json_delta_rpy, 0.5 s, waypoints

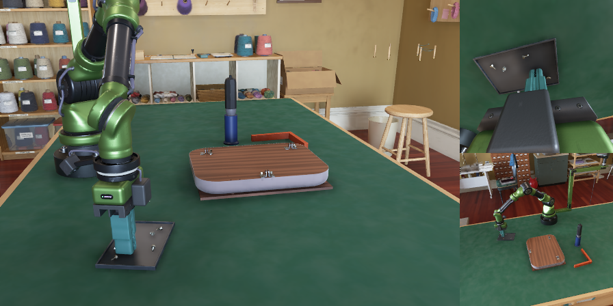R 124 -453 18, 0 0 -100, -29 -96 0, 2. Camera 200 -1078 375, 15 94 -32, 99 -16 -1

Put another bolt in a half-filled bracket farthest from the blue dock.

{"arm": {"position": {"x": 37.3, "y": 25.7, "z": 47.3}, "rotation": {"roll": 0.3, "pitch": 0.2, "yaw": 11.1}, "grip": 0.04}}
